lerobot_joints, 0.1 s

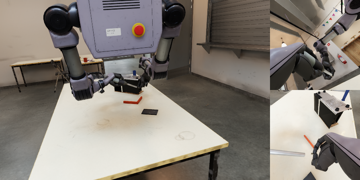R joints 26 0 71 21 -84 12, 555 -175 149, -39 43 -81, 91 4 -42, 0, tips 16 40 108, 21 51 109, 5 44 65, -12 42 58, -27 39 53. L joints 13 -4 78 97 -73 -95, 505 -33 243, 28 -85 -45, -9 44 -89, 25, tips 15 -20 124, 22 -61 125, 5 -59 125, -12 -43 56, -28 -40 51. Torso joints 589. Base. Camera -713 88 591, 93 -16 -33, -20 -98 -7
{"right_j1.pos": 26.5, "right_j2.pos": -0.5, "right_j3.pos": 71.1, "right_j4.pos": 21.4, "right_j5.pos": -83.7, "right_j6.pos": 11.8, "right_grip.pos": 0, "right_thumb_x.pos": 15.5, "right_thumb_y.pos": 40.0, "right_thumb_z.pos": 107.8, "right_index_x.pos": 21.2, "right_index_y.pos": 51.2, "right_index_z.pos": 108.9, "right_middle_x.pos": 5.0, "right_middle_y.pos": 44.1, "right_middle_z.pos": 65.3, "right_ring_x.pos": -11.6, "right_ring_y.pos": 41.6, "right_ring_z.pos": 58.0, "right_little_x.pos": -27.5, "right_little_y.pos": 38.9, "right_little_z.pos": 52.8, "left_j1.pos": 12.7, "left_j2.pos": -3.8, "left_j3.pos": 78.4, "left_j4.pos": 97.0, "left_j5.pos": -73.0, "left_j6.pos": -95.0, "left_grip.pos": 26, "left_thumb_x.pos": 15.4, "left_thumb_y.pos": -20.4, "left_thumb_z.pos": 124.0, "left_index_x.pos": 21.7, "left_index_y.pos": -61.4, "left_index_z.pos": 125.2, "left_middle_x.pos": 5.0, "left_middle_y.pos": -58.6, "left_middle_z.pos": 125.3, "left_ring_x.pos": -11.8, "left_ring_y.pos": -42.9, "left_ring_z.pos": 55.6, "left_little_x.pos": -27.8, "left_little_y.pos": -40.2, "left_little_z.pos": 51.2, "t1.pos": 589.3, "forward.pos": 0.0, "left.pos": 0.0, "turn_left.pos": 0.0}

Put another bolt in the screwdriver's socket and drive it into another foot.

{"right_j1.pos": 24.2, "right_j2.pos": -0.3, "right_j3.pos": 74.4, "right_j4.pos": 22.3, "right_j5.pos": -81.4, "right_j6.pos": 12.9, "right_grip.pos": 0, "right_thumb_x.pos": 16.0, "right_thumb_y.pos": 42.2, "right_thumb_z.pos": 106.7, "right_index_x.pos": 21.3, "right_index_y.pos": 47.6, "right_index_z.pos": 106.7, "right_middle_x.pos": 5.0, "right_middle_y.pos": 44.1, "right_middle_z.pos": 65.9, "right_ring_x.pos": -11.6, "right_ring_y.pos": 41.6, "right_ring_z.pos": 57.9, "right_little_x.pos": -27.3, "right_little_y.pos": 39.1, "right_little_z.pos": 53.1, "left_j1.pos": 12.7, "left_j2.pos": -3.8, "left_j3.pos": 78.6, "left_j4.pos": 97.0, "left_j5.pos": -73.0, "left_j6.pos": -94.8, "left_grip.pos": 11, "left_thumb_x.pos": 20.9, "left_thumb_y.pos": -61.4, "left_thumb_z.pos": 108.0, "left_index_x.pos": 19.7, "left_index_y.pos": -40.1, "left_index_z.pos": 116.1, "left_middle_x.pos": 5.0, "left_middle_y.pos": -42.8, "left_middle_z.pos": 116.3, "left_ring_x.pos": -11.7, "left_ring_y.pos": -42.9, "left_ring_z.pos": 55.5, "left_little_x.pos": -27.4, "left_little_y.pos": -39.8, "left_little_z.pos": 51.4, "t1.pos": 589.3, "forward.pos": 0.0, "left.pos": 0.0, "turn_left.pos": 0.0}
